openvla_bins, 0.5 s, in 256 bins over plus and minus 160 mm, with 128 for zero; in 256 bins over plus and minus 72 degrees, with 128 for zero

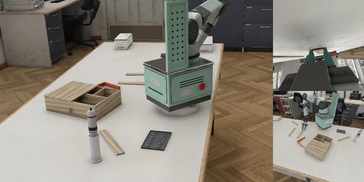R 108 -54 2166, -72 56 41, -23 37 -90, 34. Camera 772, -5 -93 -37

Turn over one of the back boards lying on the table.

124 107 120 126 133 119 80
